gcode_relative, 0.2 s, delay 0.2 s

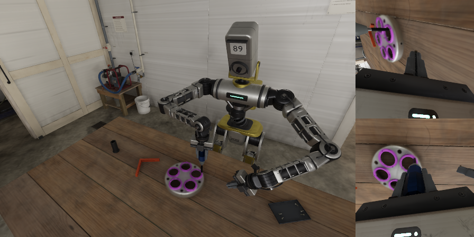R 406 -63 170, 0 0 -100, -25 97 0, 33. L 432 107 75, -3 -70 -71, 9 70 -70, 2. Base. Camera 1021 246 854, -68 -50 -54, -55 83 -7

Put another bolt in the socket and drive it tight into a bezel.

T1 G91 G1 X-0.1 Y-0.5 Z-0.4 A0.0 B0.0 C0.0 S23.3
T2 G91 G1 X6.1 Y-22.6 Z2.2 A-2.4 B14.0 C10.2 S0.0
